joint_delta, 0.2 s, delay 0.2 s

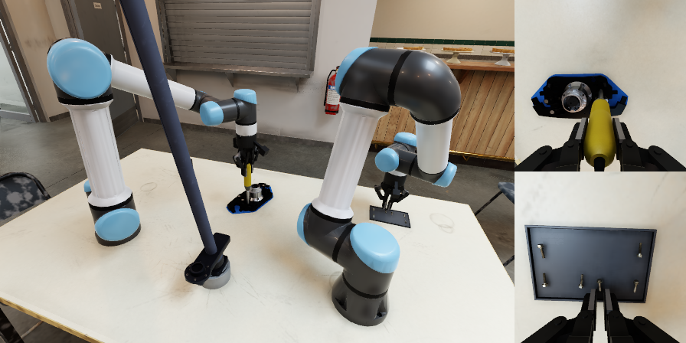R joints -28 14 125 139 90 -29, 530 -515 40, 0 0 -100, -2 100 0, 8. L joints 36 2 113 115 90 107, 363 30 184, 1 -1 -100, -94 33 -1, 29. Camera -506 -309 682, 83 28 -48, 33 -94 1

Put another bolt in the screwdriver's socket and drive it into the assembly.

R500500500500500500501 L500500507512500493491
